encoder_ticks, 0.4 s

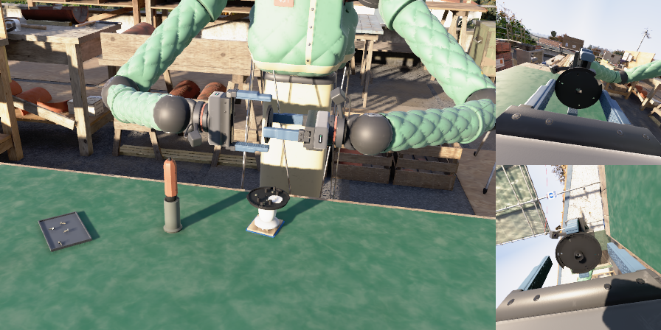R joints 40 33 -45 96 128 -49 18, 791 5 315, 1 100 -1, 0 -1 -100, 105. L joints 46 39 -55 96 141 -45 -81, 792 21 314, 1 -100 0, -100 -1 0, 82. Torso joints 780. Base. Camera 1753 144 668, -89 -16 -42, -19 98 3
2508,2418,1536,3142,3499,1491,2255,105,2574,2487,1426,3141,3651,1536,1131,82,780,0,0,2048

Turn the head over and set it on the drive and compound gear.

2509,2416,1534,3141,3498,1492,2256,65,2574,2487,1427,3141,3651,1536,1131,72,780,0,0,2048
